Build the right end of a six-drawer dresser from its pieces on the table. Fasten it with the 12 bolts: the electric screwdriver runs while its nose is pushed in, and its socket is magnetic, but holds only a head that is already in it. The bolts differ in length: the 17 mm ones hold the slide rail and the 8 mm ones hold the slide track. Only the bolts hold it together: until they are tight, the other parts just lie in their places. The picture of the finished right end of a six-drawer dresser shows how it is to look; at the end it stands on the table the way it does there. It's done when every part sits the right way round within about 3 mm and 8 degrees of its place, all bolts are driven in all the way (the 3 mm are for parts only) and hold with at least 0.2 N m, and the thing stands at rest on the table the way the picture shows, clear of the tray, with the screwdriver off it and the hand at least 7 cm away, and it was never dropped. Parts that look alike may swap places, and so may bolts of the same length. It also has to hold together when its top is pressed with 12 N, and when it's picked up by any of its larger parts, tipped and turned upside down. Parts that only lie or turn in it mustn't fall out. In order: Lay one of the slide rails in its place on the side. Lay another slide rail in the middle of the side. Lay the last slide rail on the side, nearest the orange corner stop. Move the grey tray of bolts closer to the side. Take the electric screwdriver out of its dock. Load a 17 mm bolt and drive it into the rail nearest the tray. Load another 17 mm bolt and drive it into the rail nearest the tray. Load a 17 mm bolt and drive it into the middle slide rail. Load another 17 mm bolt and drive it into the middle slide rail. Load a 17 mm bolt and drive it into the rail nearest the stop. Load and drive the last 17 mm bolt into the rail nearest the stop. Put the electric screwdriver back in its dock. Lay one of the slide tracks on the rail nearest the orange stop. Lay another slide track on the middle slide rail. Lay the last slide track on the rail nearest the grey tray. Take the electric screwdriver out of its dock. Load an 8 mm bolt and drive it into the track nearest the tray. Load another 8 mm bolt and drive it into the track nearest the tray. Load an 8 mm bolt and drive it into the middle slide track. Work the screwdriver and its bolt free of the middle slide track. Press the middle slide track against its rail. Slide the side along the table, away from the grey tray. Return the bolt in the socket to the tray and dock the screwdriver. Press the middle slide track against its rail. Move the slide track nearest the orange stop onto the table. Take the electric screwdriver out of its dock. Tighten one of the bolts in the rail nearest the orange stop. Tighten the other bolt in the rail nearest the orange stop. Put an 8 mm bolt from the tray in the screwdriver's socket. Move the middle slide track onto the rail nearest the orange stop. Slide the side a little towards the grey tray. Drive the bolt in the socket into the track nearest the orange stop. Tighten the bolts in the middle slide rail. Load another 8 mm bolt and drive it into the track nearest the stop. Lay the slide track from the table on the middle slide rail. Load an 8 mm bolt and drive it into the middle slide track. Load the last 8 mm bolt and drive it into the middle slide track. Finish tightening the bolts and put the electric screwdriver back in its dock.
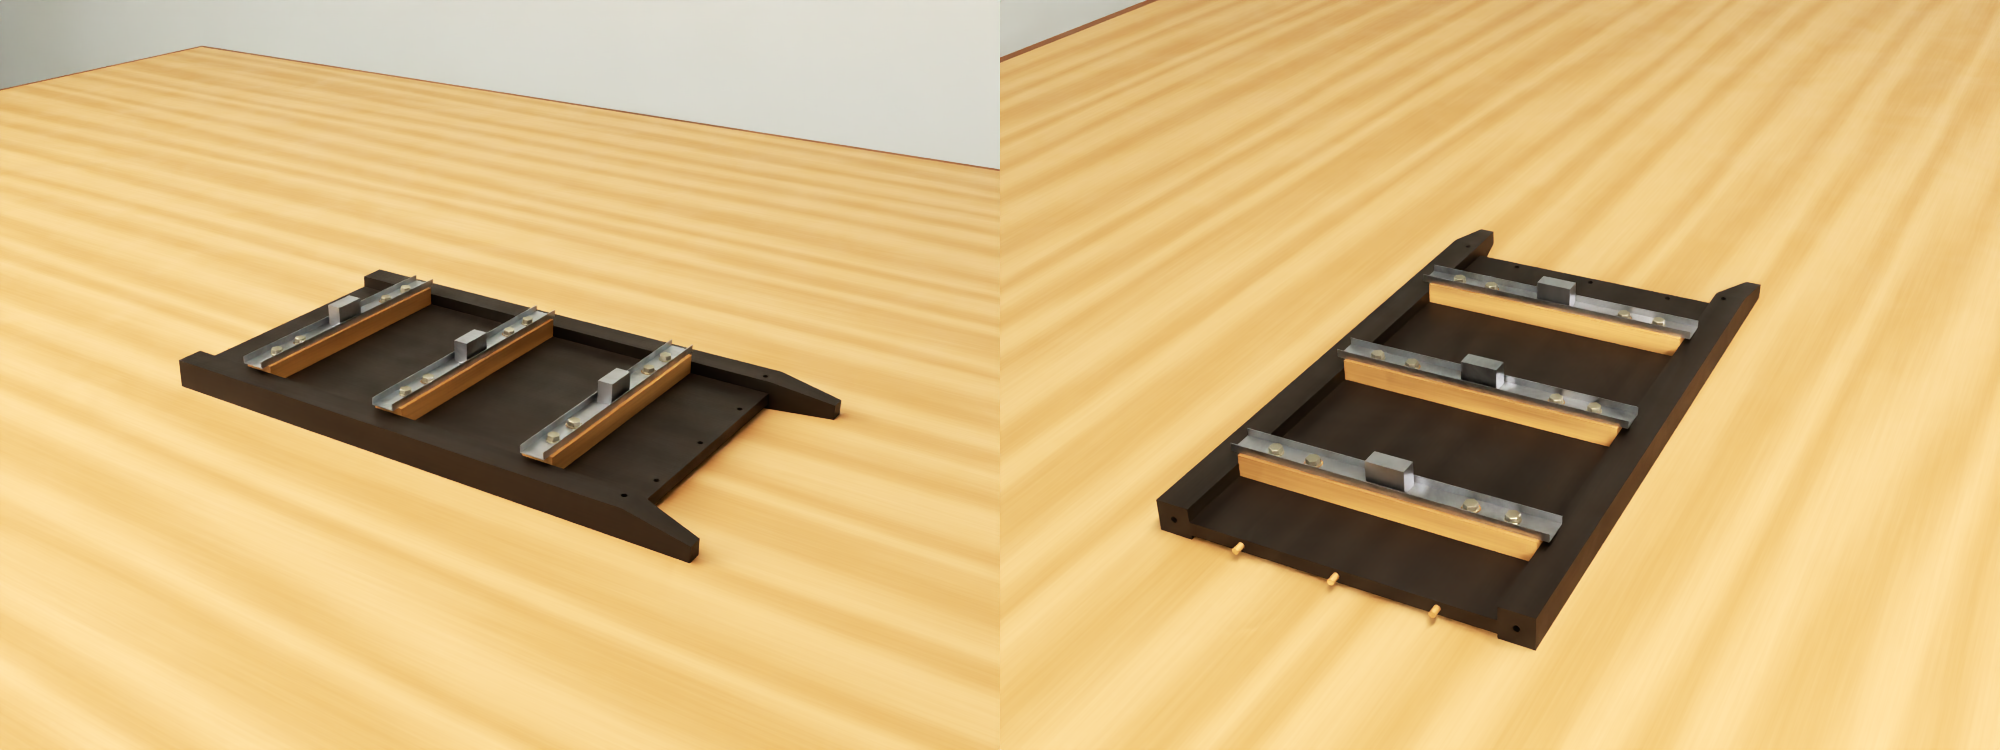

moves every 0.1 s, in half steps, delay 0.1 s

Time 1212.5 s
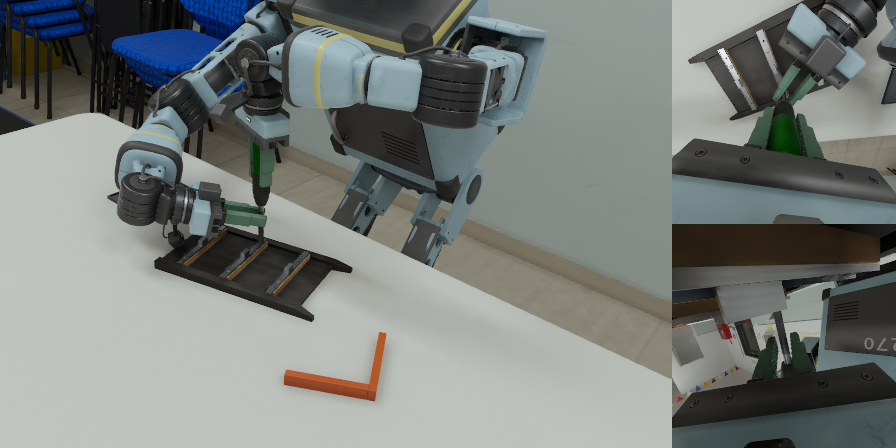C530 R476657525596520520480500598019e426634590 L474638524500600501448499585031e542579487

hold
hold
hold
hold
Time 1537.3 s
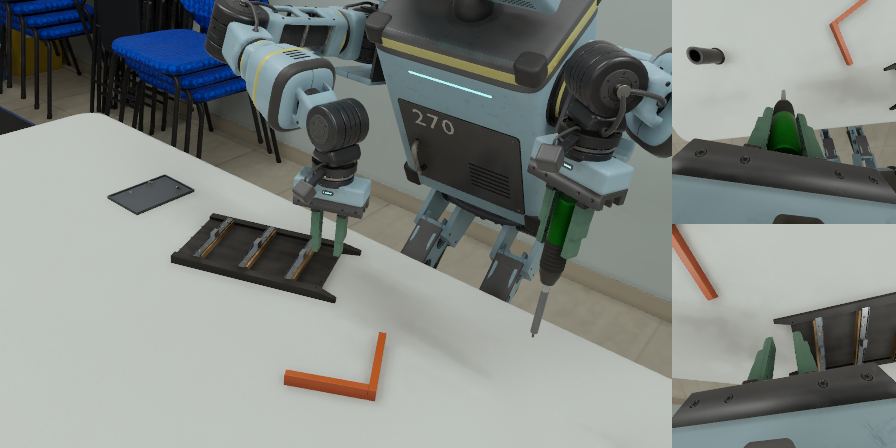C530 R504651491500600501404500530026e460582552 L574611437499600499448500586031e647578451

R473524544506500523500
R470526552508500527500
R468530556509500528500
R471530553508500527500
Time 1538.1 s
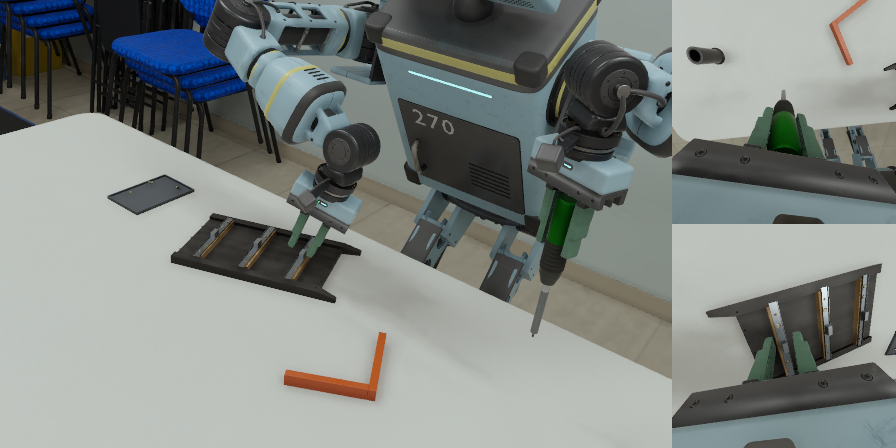C530 R493663509468594510410466528026e460581553 L574611437499600499448500586031e647578451

R500520500
hold
hold
hold
hold
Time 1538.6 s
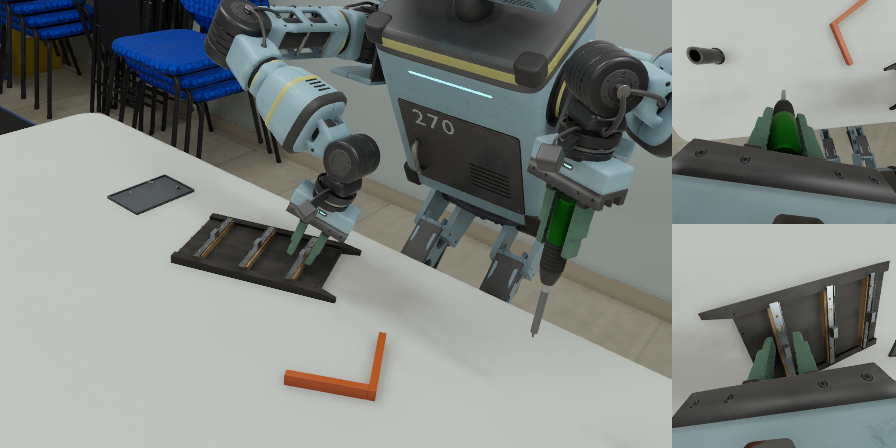C530 R493666509467594511410465528026e460583551 L574611437499600499448500586031e647578451

hold
hold
hold
hold
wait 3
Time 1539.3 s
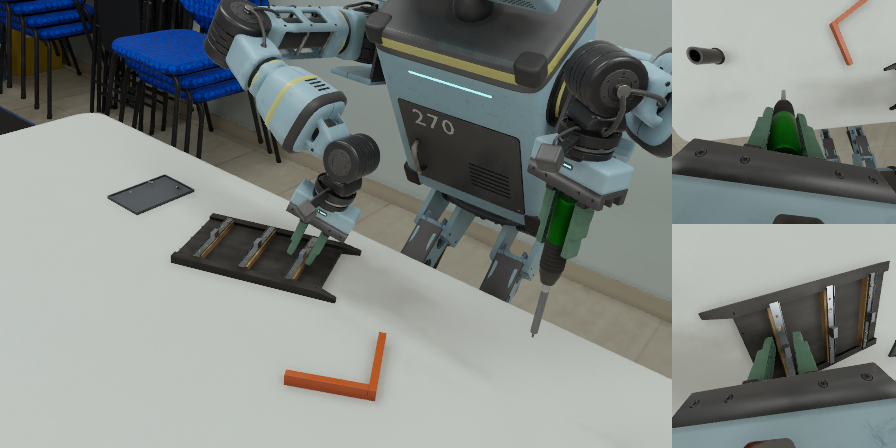C530 R493666509467594511410465528026e460583551 L574611437499600499448500586031e647578451

hold
hold
hold
hold
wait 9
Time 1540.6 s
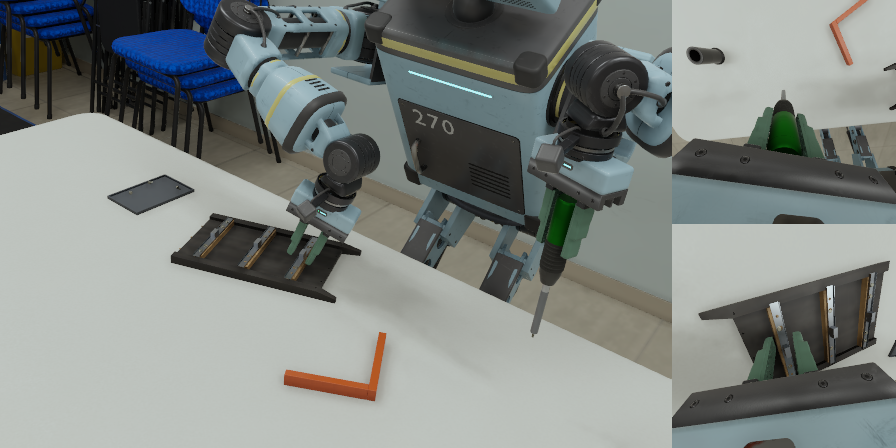C530 R493666509467594511410465528026e460583551 L574611437499600499448500586031e647578451

hold
R498504501
R498508504e500498500
R498512504
R498510501
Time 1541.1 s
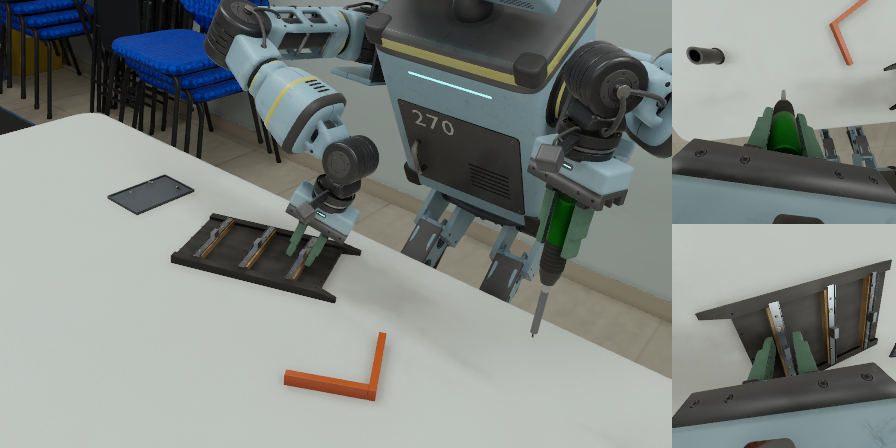C530 R493668510467594511410465528026e460583551 L574611437499600499448500586031e647578451

R499506498
hold
hold
hold
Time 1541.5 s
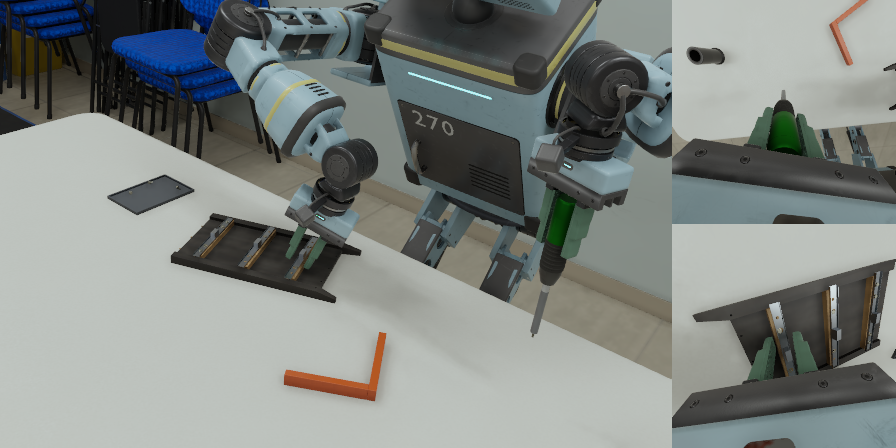C530 R493669509467594511410465528026e460584551 L574611437499600499448500586031e647578451

hold
hold
hold
hold
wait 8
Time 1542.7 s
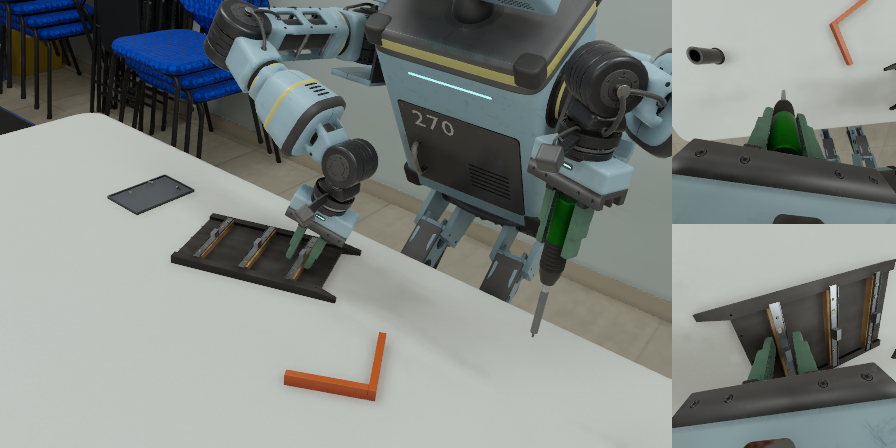C530 R493669509467594511410465528026e460584551 L574611437499600499448500586031e647578451

R500502500
R500508500
R500512500
R500512500
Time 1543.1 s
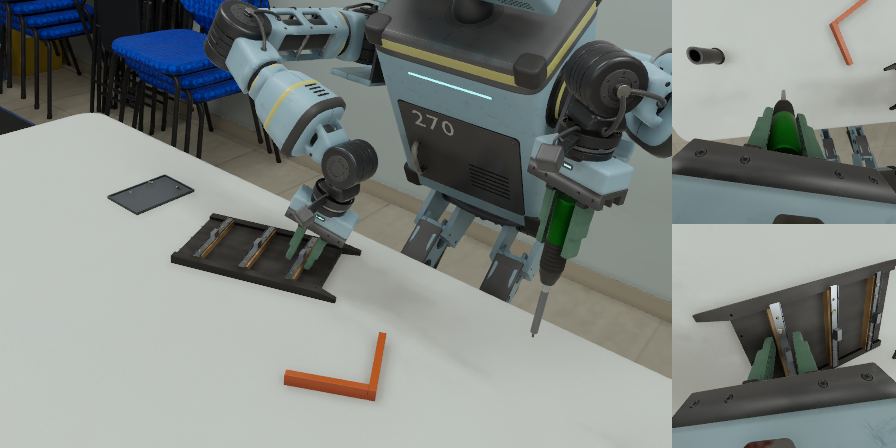C530 R493670509467594511410466528026e460584551 L574611437499600499448500586031e647578451

R500510500
R498510501
R500500500
hold
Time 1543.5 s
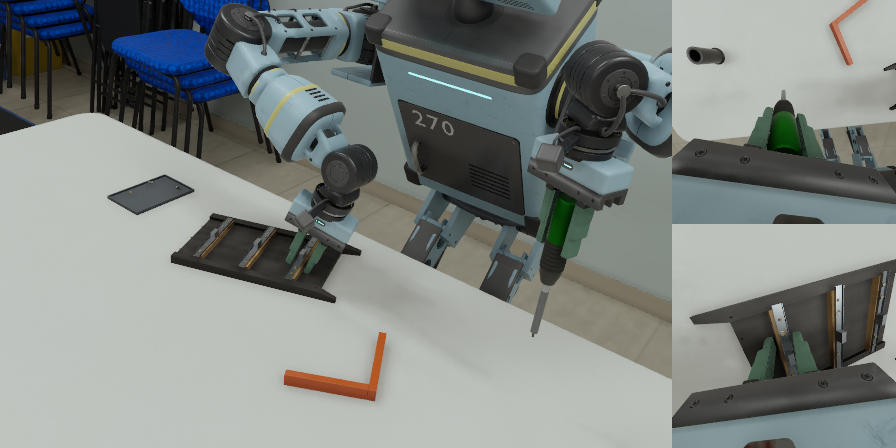C530 R493671509467594511410466528025e461585551 L574611437499600499448500586031e647578451

hold
hold
hold
hold
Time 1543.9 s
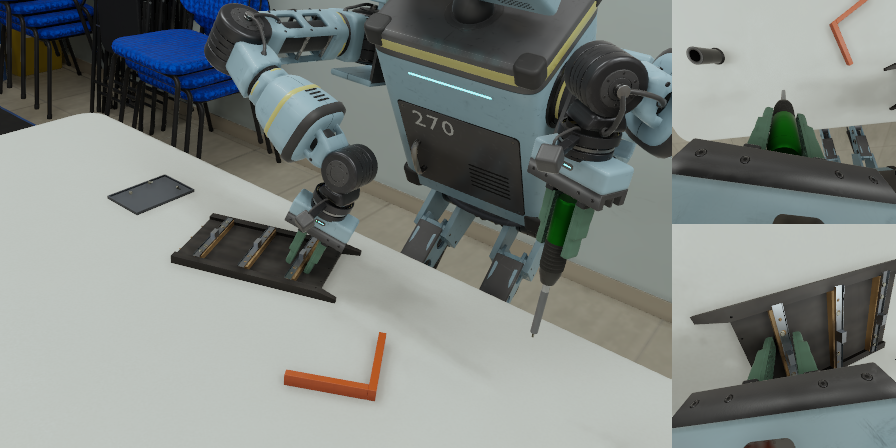C530 R493671509467594511410466528026e461585551 L574611437499600499448500586031e647578451

hold
hold
hold
hold
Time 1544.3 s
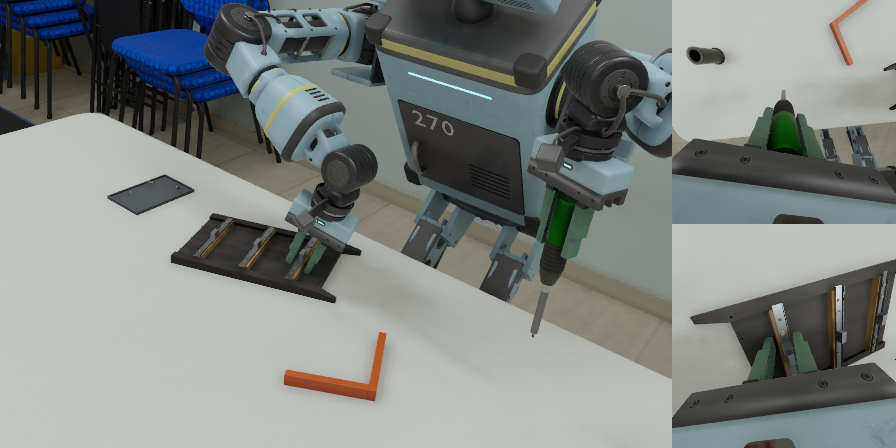C530 R493671509467594511410466528026e461585551 L574611437499600499448500586031e647578451

hold
hold
hold
hold
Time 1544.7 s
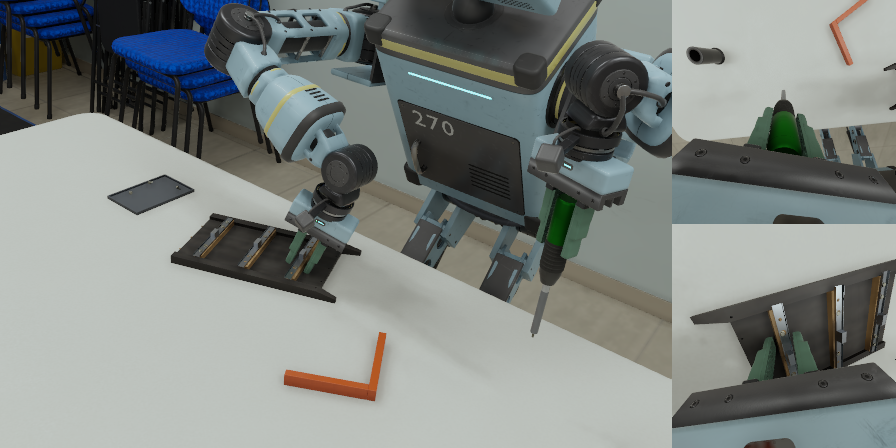C530 R493671509467594511410466528026e461585551 L574611437499600499448500586031e647578451

hold
hold
hold
hold
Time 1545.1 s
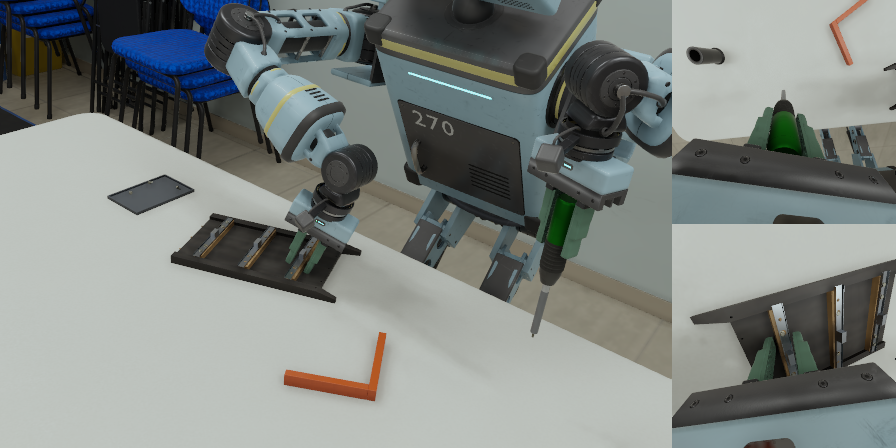C530 R493671509467594511410466528026e461585551 L574611437499600499448500586031e647578451

hold
hold
hold
hold
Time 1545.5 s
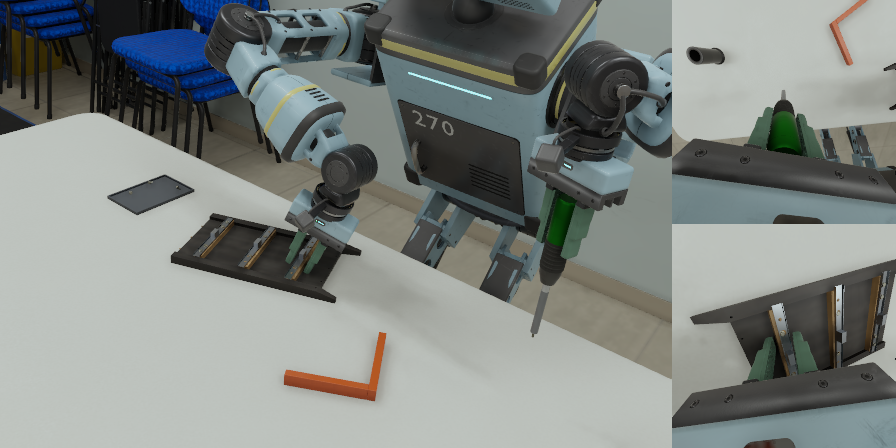C530 R493671509467594511410466528026e461585551 L574611437499600499448500586031e647578451

hold
hold
hold
hold
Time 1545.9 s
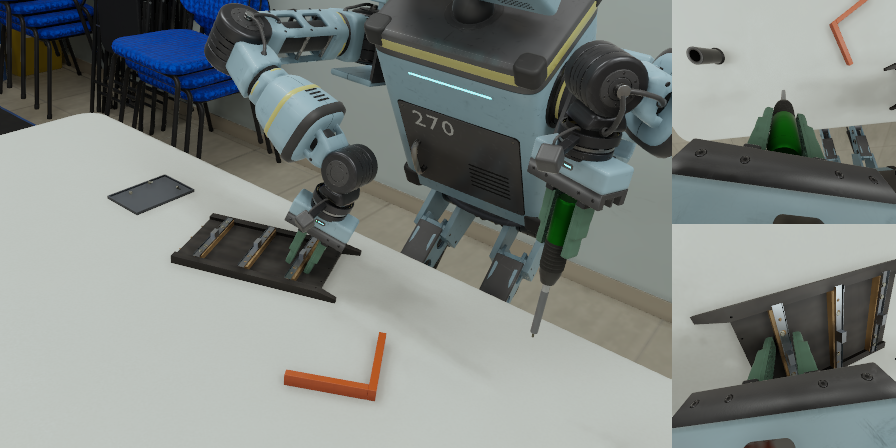C530 R493671509467594511410466528026e461585551 L574611437499600499448500586031e647578451

hold
hold
hold
hold
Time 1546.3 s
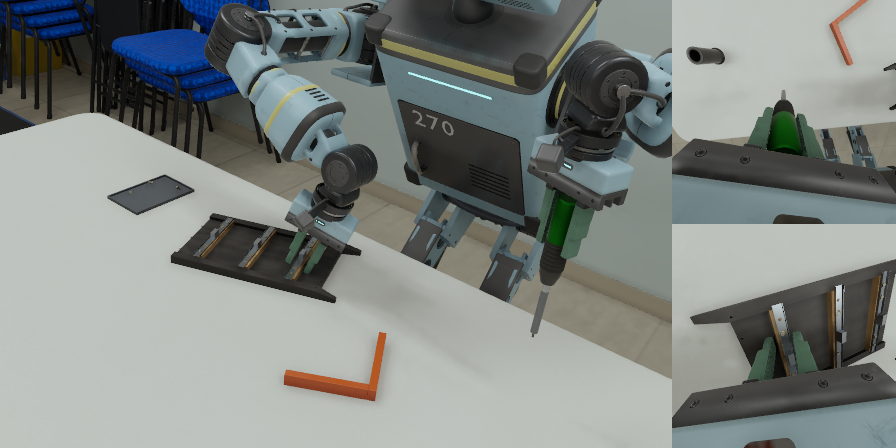C530 R493671509467594511410466528026e461585551 L574611437499600499448500586031e647578451

R498500501500500500497
hold
R498500501500500500497
hold
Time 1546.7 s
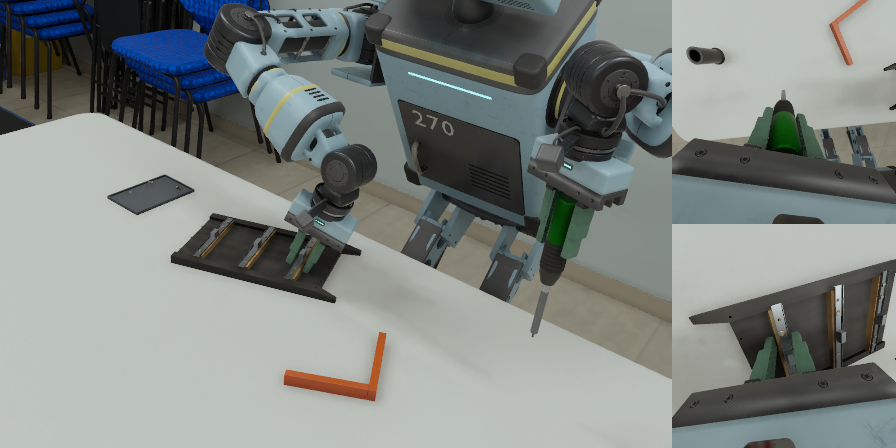C530 R492671509467594511410466528023e460585551 L574611437499600499448500586031e647578451

R500500500500500500497
hold
R498500501500500500497
hold
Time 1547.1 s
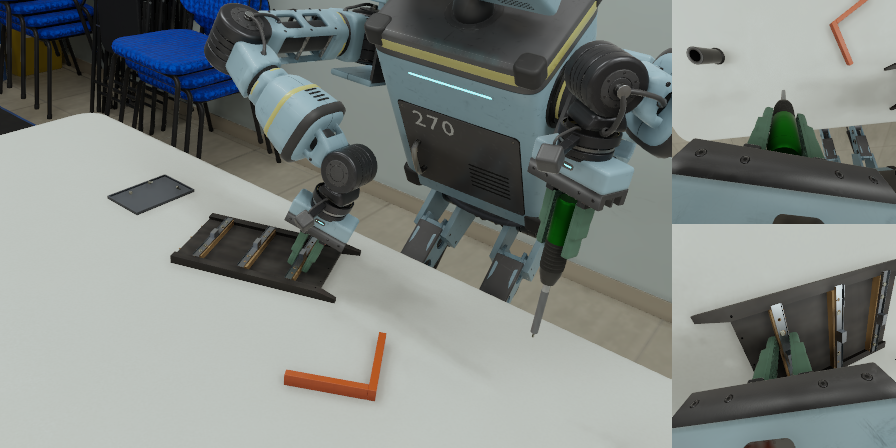C530 R493671509467594511410466528017e460585551 L574611437499600499448500586031e647578451

R498500501498500501497
hold
hold
hold
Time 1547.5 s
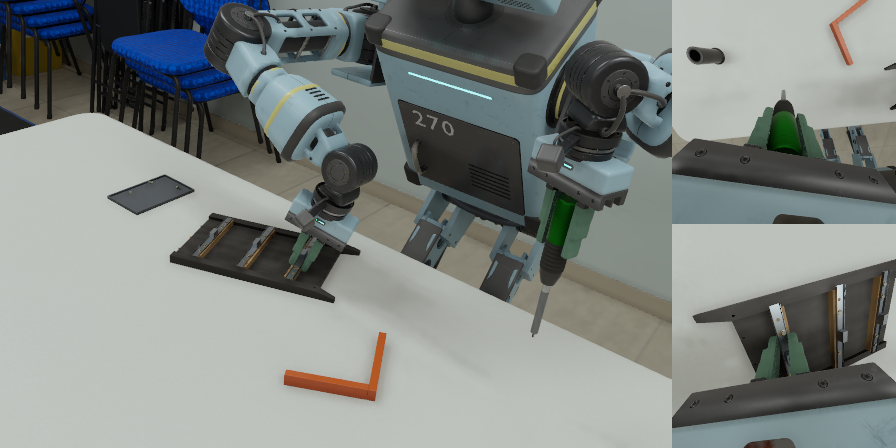C530 R493671509467594510410466528013e460585551 L574611437499600499448500586031e647578451

hold
hold
hold
hold
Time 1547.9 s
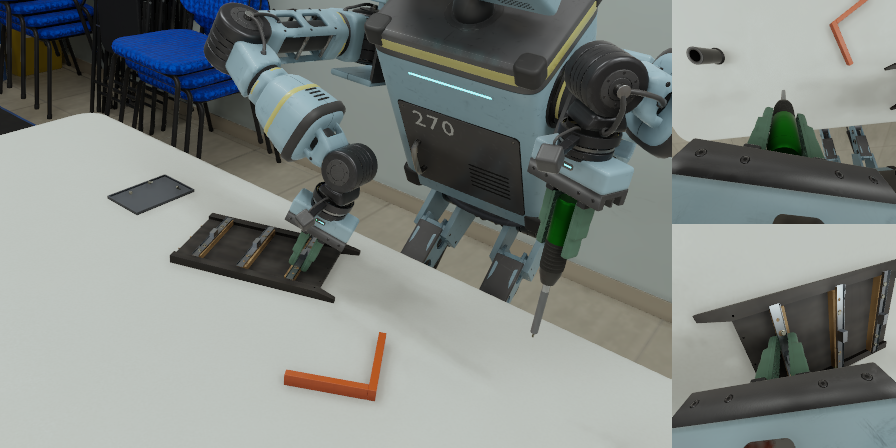C530 R493671509467594510410466528013e460585551 L574611437499600499448500586031e647578451

hold
hold
hold
hold
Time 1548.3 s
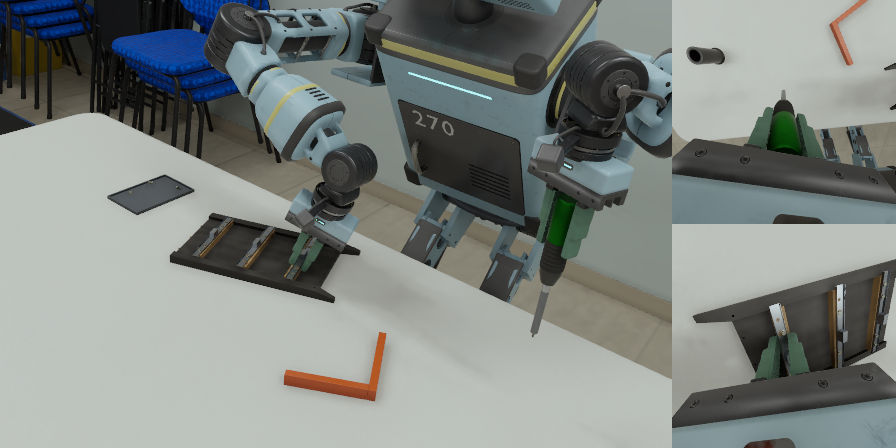C530 R493671509467594510410466528013e460585551 L574611437499600499448500586031e647578451

hold
hold
hold
hold
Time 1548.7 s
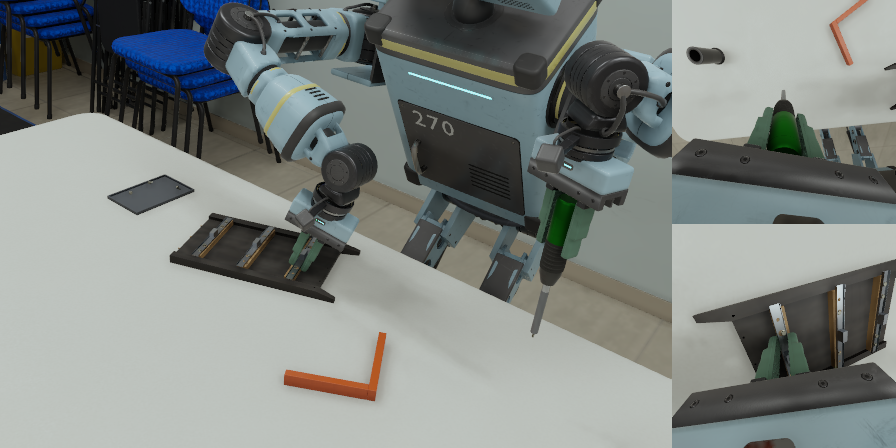C530 R493671509467594510410466528013e460585551 L574611437499600499448500586031e647578451

hold
hold
hold
hold
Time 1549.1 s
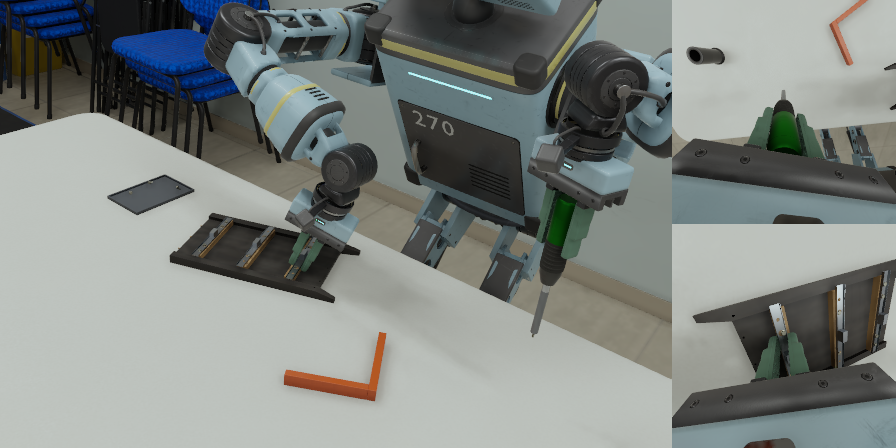C530 R493671509467594510410466528013e460585551 L574611437499600499448500586031e647578451

hold
hold
hold
hold
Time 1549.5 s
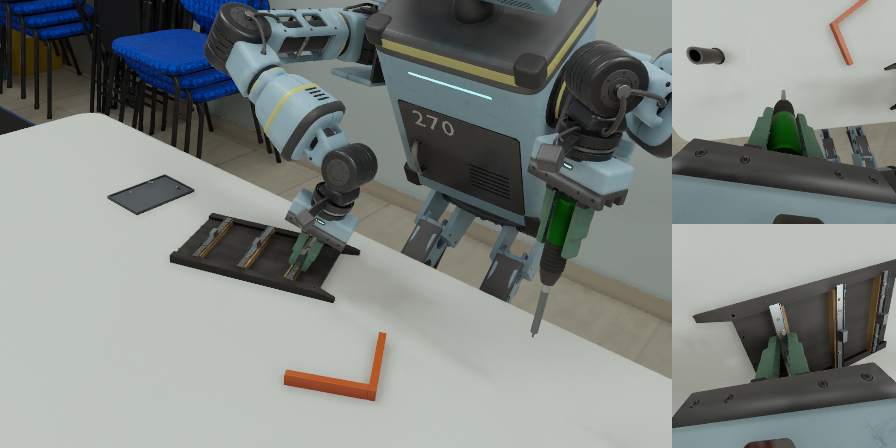C530 R493671509467594510410466528013e460585551 L574611437499600499448500586031e647578451

hold
hold
hold
hold
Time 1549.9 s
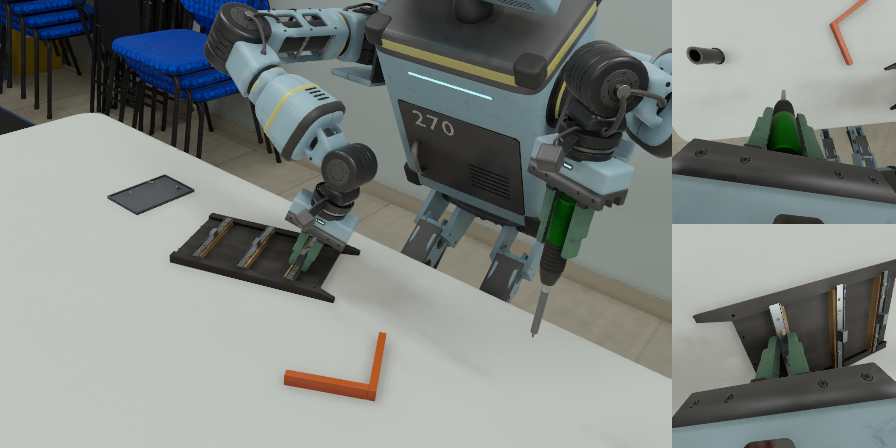C530 R493671509467594510410466528013e460585551 L574611437499600499448500586031e647578451

hold
hold
hold
hold
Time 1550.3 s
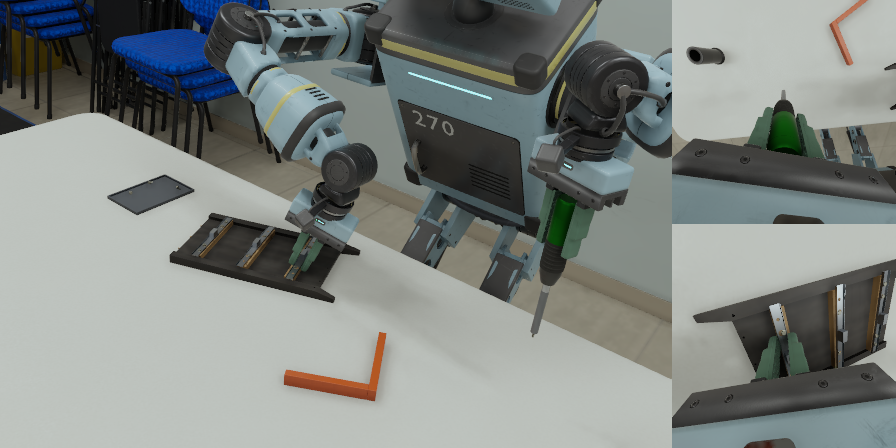C530 R493671509467594510410466528013e460585551 L574611437499600499448500586031e647578451

hold
hold
hold
hold
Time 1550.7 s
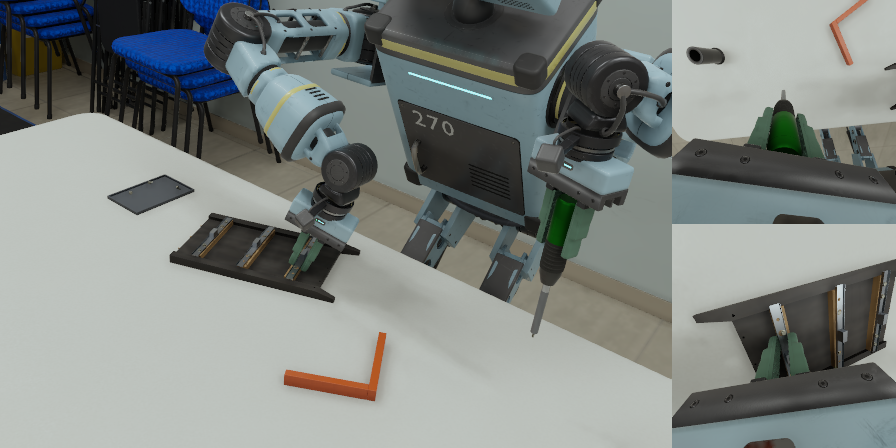C530 R493671509467594510410466528013e460585551 L574611437499600499448500586031e647578451

hold
hold
hold
hold
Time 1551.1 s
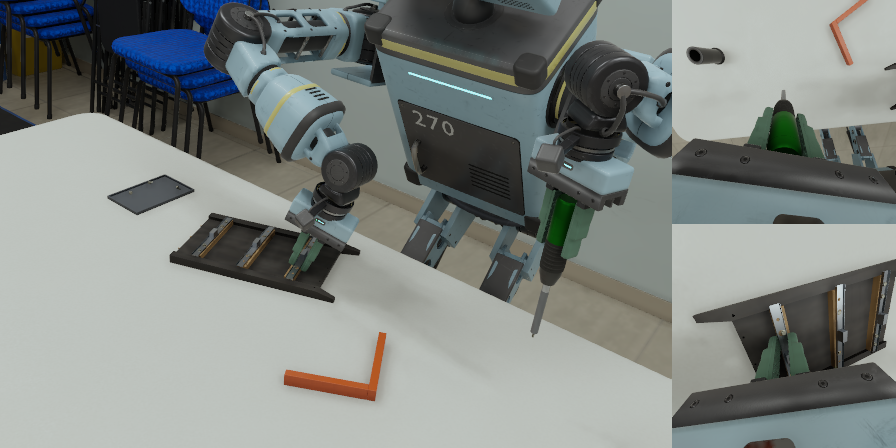C530 R493671509467594510410466528013e460585551 L574611437499600499448500586031e647578451

hold
hold
hold
hold
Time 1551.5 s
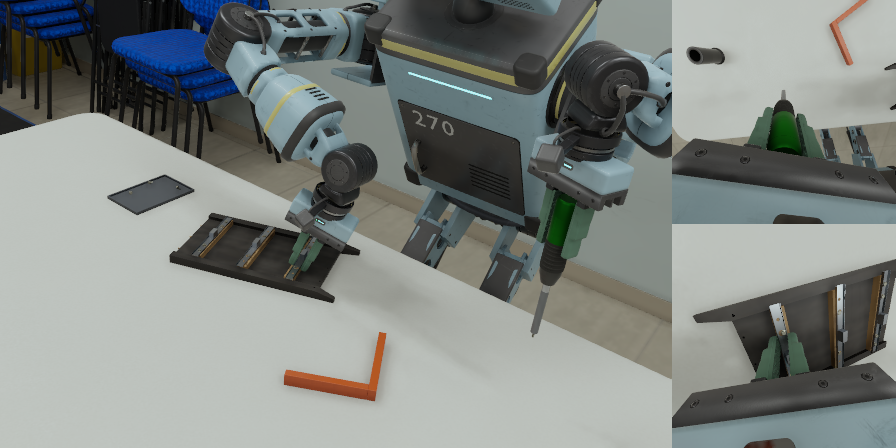C530 R493671509467594510410466528013e460585551 L574611437499600499448500586031e647578451

hold
hold
hold
hold
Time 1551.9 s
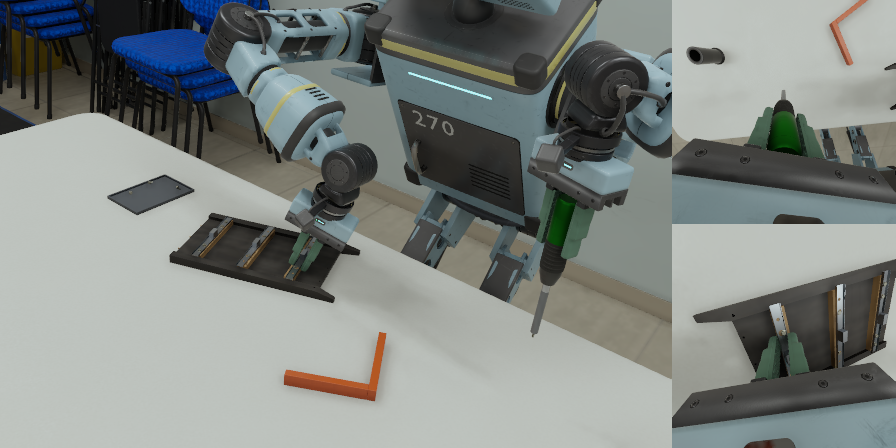C530 R493671509467594510410466528013e460585551 L574611437499600499448500586031e647578451

hold
hold
hold
hold
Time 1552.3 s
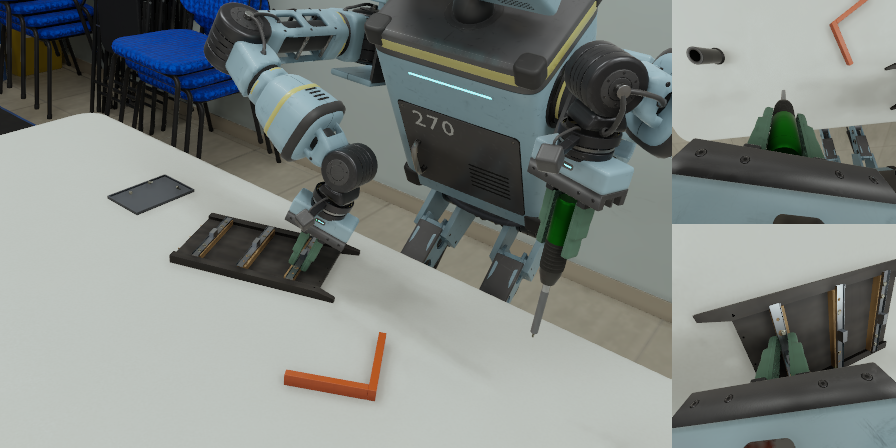C530 R493671509467594510410466528013e460585551 L574611437499600499448500586031e647578451

hold
hold
hold
hold
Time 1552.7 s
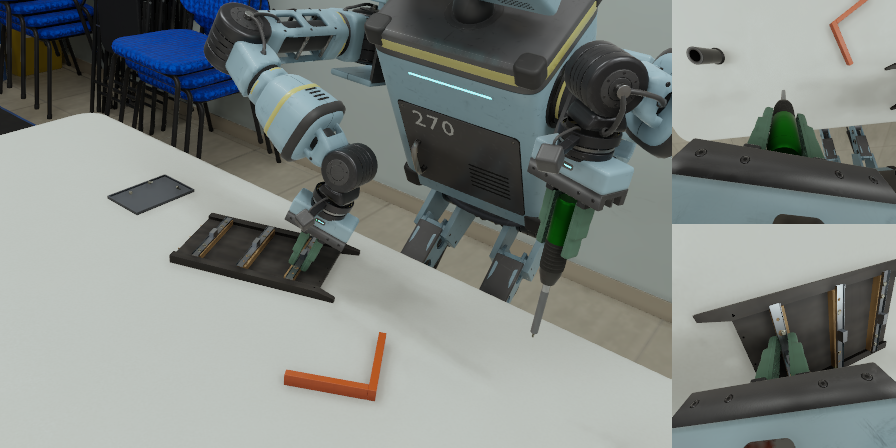C530 R493671509467594510410466528013e460585551 L574611437499600499448500586031e647578451

hold
hold
hold
hold
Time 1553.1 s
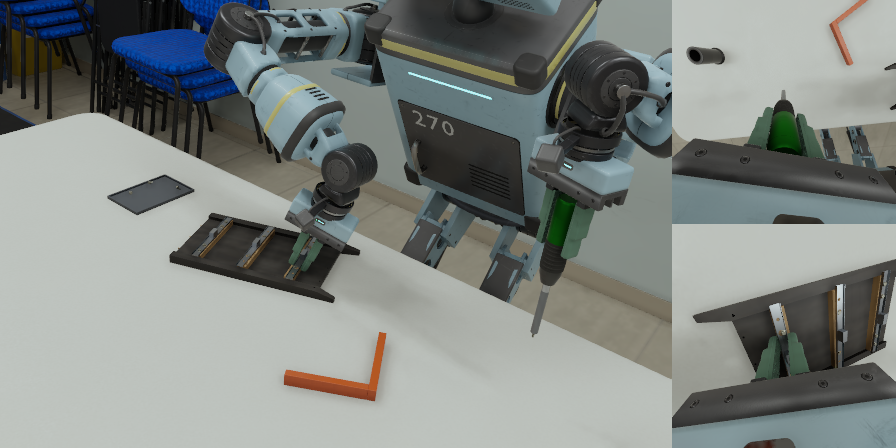C530 R493671509467594510410466528013e460585551 L574611437499600499448500586031e647578451

hold
hold
hold
hold
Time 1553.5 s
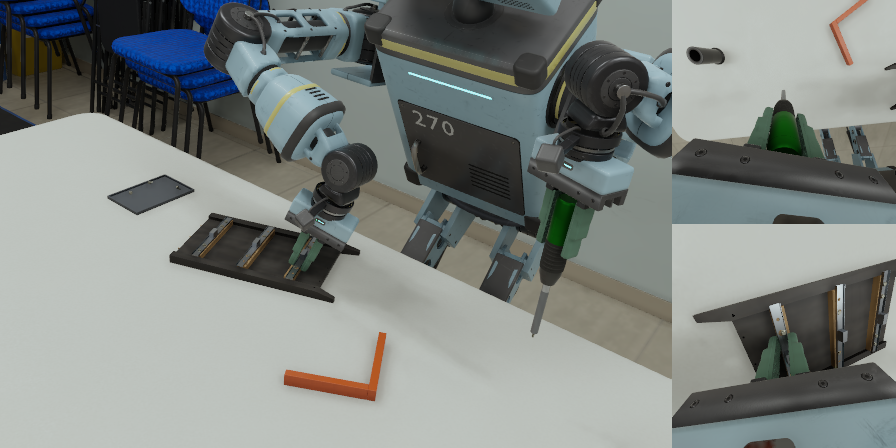C530 R493671509467594510410466528013e460585551 L574611437499600499448500586031e647578451

hold
hold
hold
hold
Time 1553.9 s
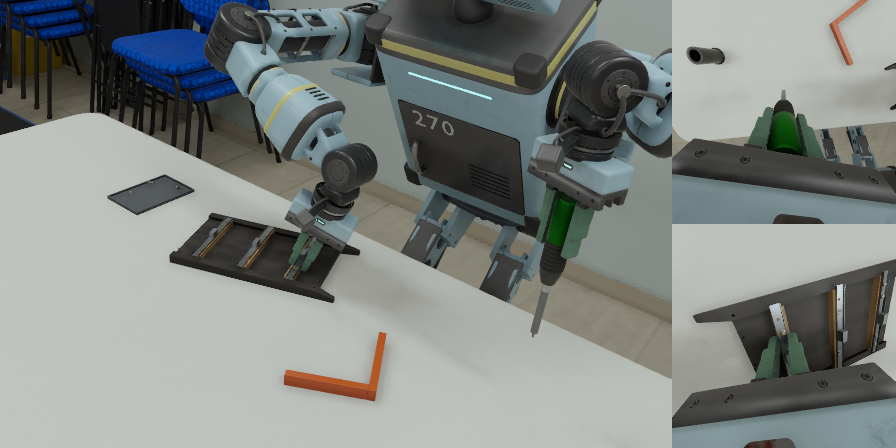C530 R493671509467594510410466528013e460585551 L574611437499600499448500586031e647578451

hold
hold
hold
hold
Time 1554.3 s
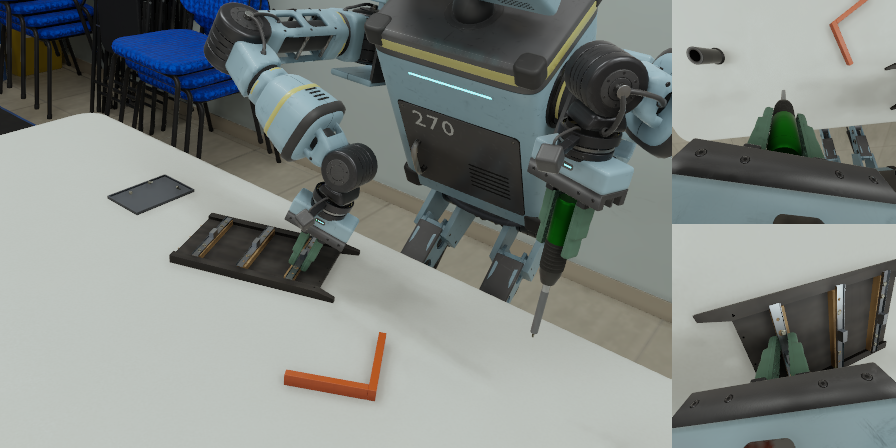C530 R493671509467594510410466528013e460585551 L574611437499600499448500586031e647578451

hold
hold
hold
hold
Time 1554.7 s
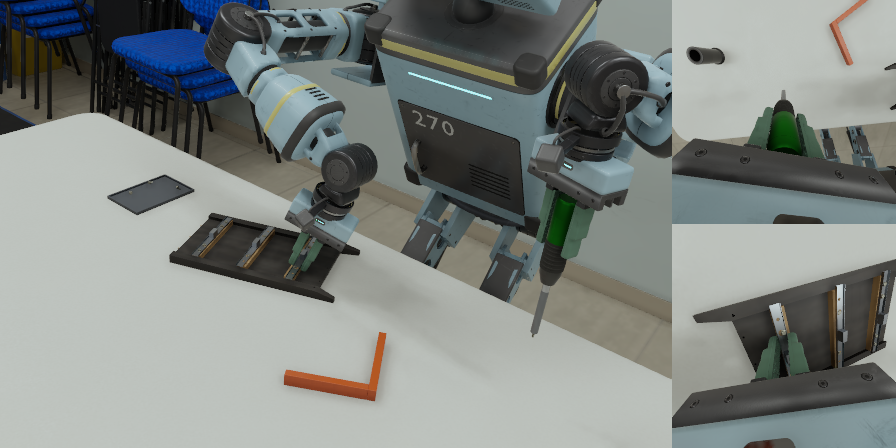C530 R493671509467594510410466528013e460585551 L574611437499600499448500586031e647578451

hold
hold
hold
hold
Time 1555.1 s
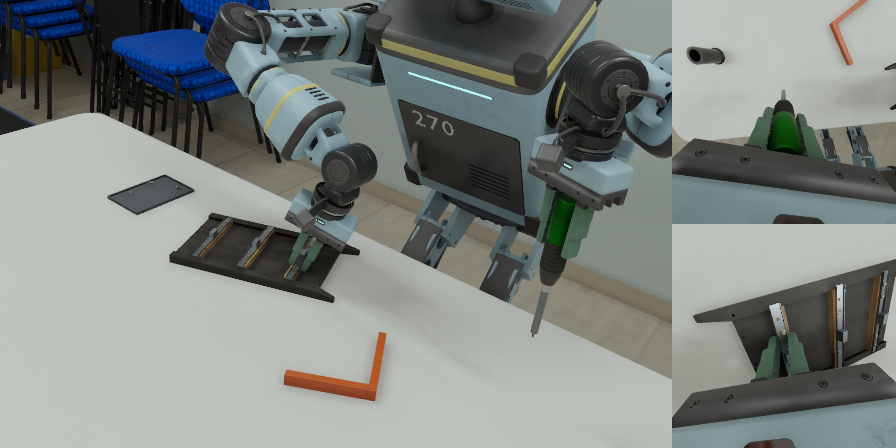C530 R493671509467594510410466528013e460585551 L574611437499600499448500586031e647578451

hold
hold
hold
hold
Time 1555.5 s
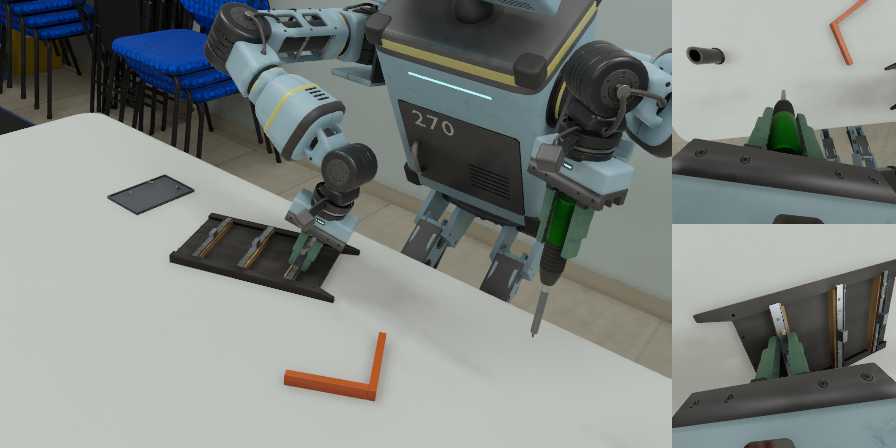C530 R493671509467594510410466528013e460585551 L574611437499600499448500586031e647578451

hold
hold
hold
hold
